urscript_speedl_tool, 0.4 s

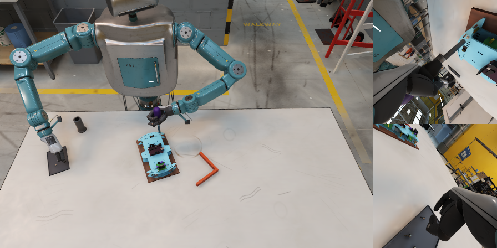R -619 1104 704, -4 99 -13, 61 -8 -79, 5, tips 17 33 106, 18 61 108, 6 44 74. L -187 969 801, -64 15 -75, 74 -15 -66, 0, tips 36 -65 102, 20 -35 71, 6 -35 71. Base. Camera 1148, -1 77 64, 100 1 0

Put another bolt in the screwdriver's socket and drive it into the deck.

speedl(in_tool([0.006, 0.000, 0.053, 0.03, -0.03, 0.00]), a=5) # right
rq_move(242) # right
set_thumb([0.000, 0.000, 0.000]) # right
set_index([0.000, 0.000, 0.000]) # right
set_middle([0.000, 0.000, 0.000]) # right
speedl(in_tool([0.000, 0.000, 0.000, 0.00, 0.00, 0.00]), a=5) # left
rq_move(255) # left
set_thumb([0.000, 0.000, 0.000]) # left
set_index([-0.001, 0.000, -0.002]) # left
set_middle([0.000, 0.000, 0.000]) # left
set_base([0.000, 0.000, 0.000])
